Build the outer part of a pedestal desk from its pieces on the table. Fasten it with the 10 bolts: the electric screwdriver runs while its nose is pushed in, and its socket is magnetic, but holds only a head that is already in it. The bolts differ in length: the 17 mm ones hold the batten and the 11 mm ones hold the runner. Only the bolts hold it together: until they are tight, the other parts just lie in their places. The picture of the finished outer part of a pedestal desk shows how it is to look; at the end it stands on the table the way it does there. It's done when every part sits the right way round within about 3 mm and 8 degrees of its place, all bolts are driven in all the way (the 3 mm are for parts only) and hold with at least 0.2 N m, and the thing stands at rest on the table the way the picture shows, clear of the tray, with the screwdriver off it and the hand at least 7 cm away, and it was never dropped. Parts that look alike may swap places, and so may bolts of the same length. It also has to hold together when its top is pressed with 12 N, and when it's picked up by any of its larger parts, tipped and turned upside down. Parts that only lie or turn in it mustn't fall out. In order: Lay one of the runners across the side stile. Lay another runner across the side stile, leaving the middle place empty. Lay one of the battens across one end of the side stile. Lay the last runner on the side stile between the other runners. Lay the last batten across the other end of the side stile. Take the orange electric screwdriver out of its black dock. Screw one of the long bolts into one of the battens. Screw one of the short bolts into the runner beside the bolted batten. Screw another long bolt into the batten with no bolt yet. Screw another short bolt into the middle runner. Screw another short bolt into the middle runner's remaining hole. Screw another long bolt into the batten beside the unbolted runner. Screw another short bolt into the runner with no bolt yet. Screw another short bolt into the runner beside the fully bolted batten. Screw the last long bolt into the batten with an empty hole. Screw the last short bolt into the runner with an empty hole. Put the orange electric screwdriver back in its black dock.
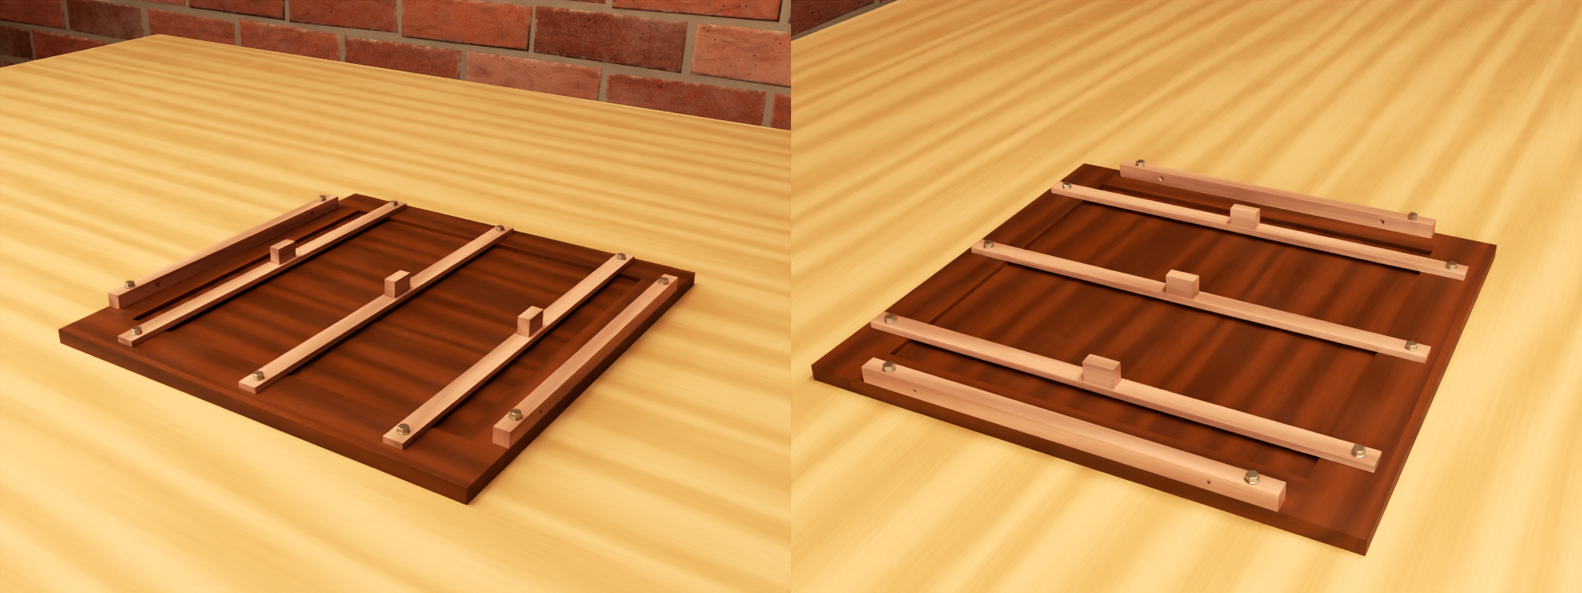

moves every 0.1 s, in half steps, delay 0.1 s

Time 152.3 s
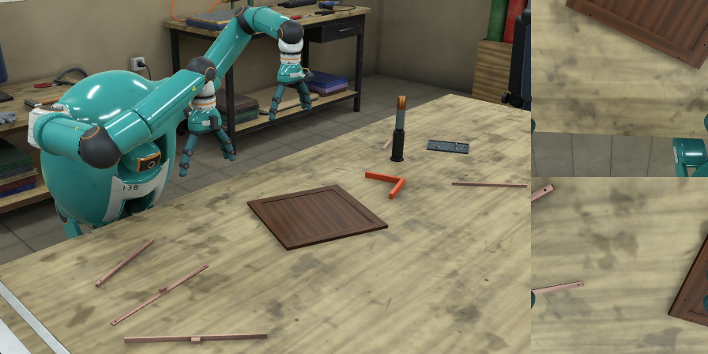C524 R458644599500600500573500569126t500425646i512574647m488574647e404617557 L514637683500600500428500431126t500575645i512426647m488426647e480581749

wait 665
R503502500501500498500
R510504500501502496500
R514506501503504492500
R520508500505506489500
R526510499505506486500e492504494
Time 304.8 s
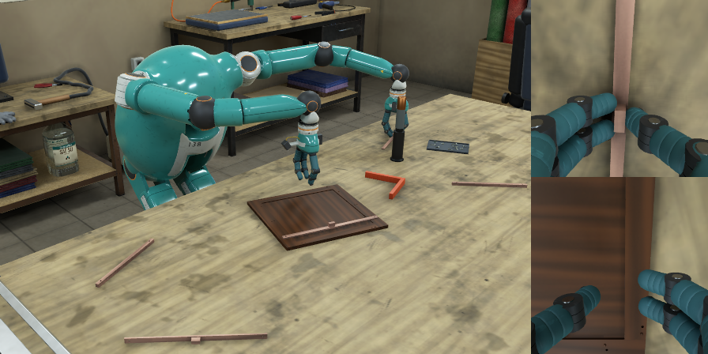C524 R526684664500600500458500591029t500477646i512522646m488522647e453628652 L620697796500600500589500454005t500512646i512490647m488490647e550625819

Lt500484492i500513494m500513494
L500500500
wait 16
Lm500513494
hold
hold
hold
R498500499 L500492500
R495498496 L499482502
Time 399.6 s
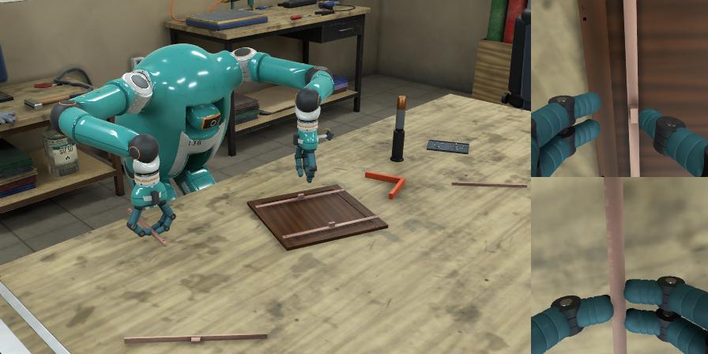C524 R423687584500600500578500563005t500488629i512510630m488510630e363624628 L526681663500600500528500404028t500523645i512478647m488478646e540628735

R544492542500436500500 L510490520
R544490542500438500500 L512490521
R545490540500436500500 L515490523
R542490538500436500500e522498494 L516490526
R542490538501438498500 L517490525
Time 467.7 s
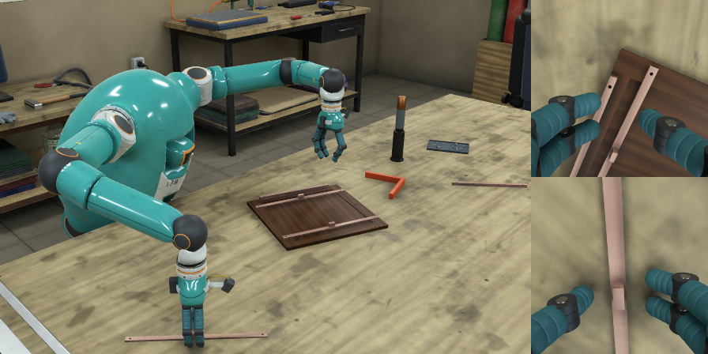C524 R458698499500600500503500400036t500472646i512526647m488526647e392618526 L544671676500600500567500425028t500523645i512478647m488478646e516623744

R501504498t500507499i500495500m500495500
Rt500507499i500495500m500495500
R501504498498500499500t500506500
R500504500t500505500i500495500m500495500
Rt500505500i500495500m500495500
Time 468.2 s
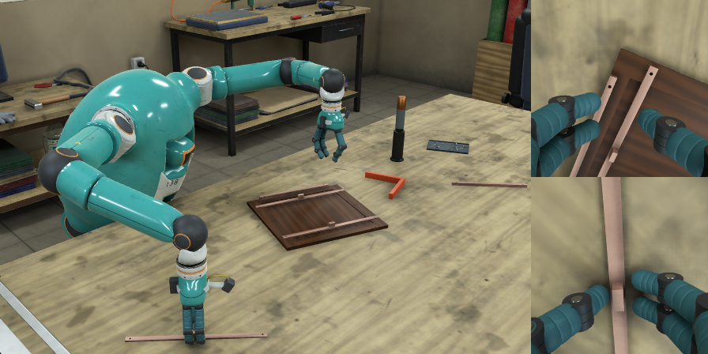C524 R458698499500600500503500400016t500483646i512517647m488517647e392618526 L544671676500600500567500425028t500523645i512478647m488478646e516623744

Rt500505500i500495500m500495500
Rt500505500i500495500m500495500
Rt500505500i500495500m500495500
Rt500505500i500495500m500495500
Rt500501500i500494500m500499500
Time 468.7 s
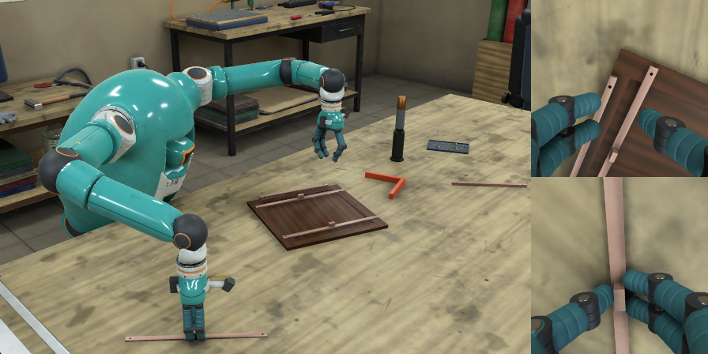C524 R459697499500600500503500400005t500488646i512510647m488511647e392618526 L544671676500600500567500425028t500523645i512478647m488478646e516623744

Rt500504499i500498499m500497499
Rt500510495i500494496m500493496
Rt500516492i500490495m500488495
Rt500517491i500488494m500487494
Rt500516492i500489495
hold
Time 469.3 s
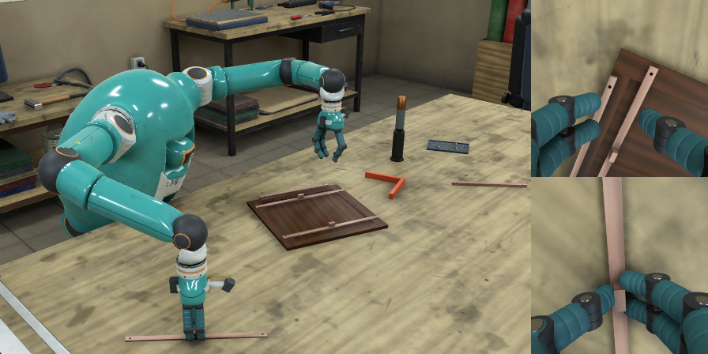C524 R459698499501600500503500400002t500490645i512508646m488509647e392618526 L544671676500600500567500425028t500523645i512478647m488478646e516623744

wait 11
Rm500487494
hold
hold
Ri500490496
hold
hold
hold
Rt500515493
hold
R498500499
R498492499
R502476501
R504458508
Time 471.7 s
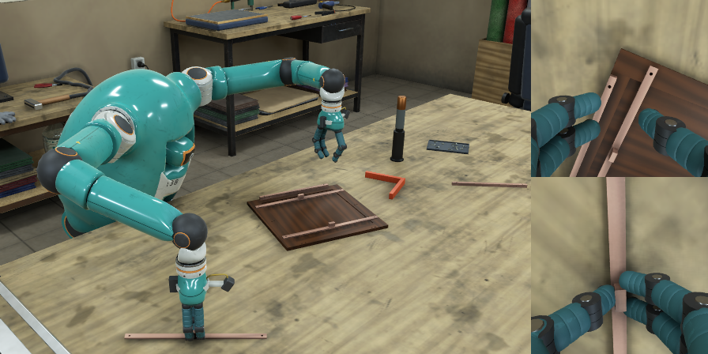C524 R458696499500600500503500400001t500490645i512508646m488509646e392618526 L544671676500600500567500425028t500523645i512478647m488478646e516623744

R512450524500498500500
R525454550500496500500
R538464574502494501500
R545474584502494501500
R549478590500494500500
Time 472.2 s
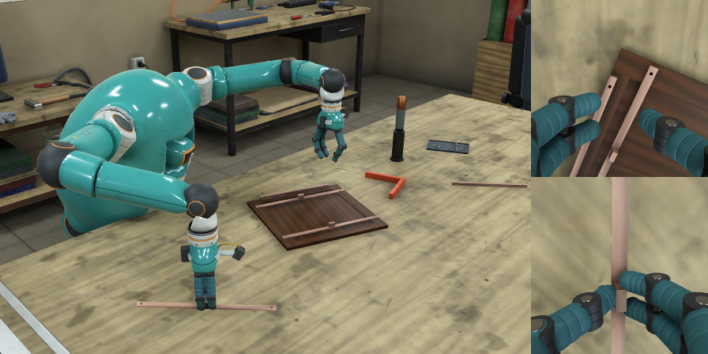C524 R465685512500600500507500400001t500490645i512508646m488509646e392615527 L544671676500600500567500425028t500523645i512478647m488478646e516623744

R549484590500494500500
R549488590500492500500
R548490587502492501500e552516500
R547488586502494501500
R545486587501494498500
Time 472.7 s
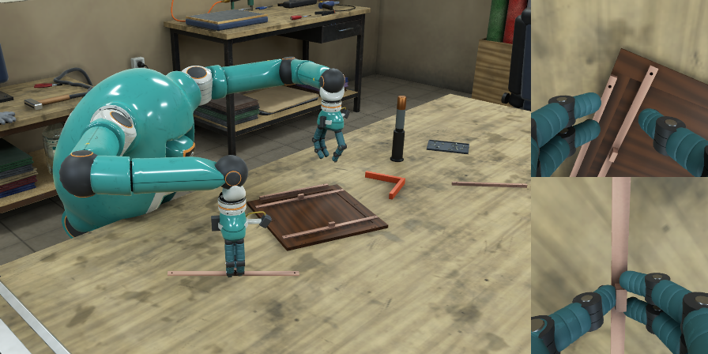C524 R479680536500600500513500401001t500491645i512508646m488509646e403619526 L544671675500600500567500425028t500523645i512478647m488478646e516622744

R541490589500494500500
R541488587500494500500
R541494589500492500500
R545498592501492498500
R547500591503494500500i500489495m500486494e579514528
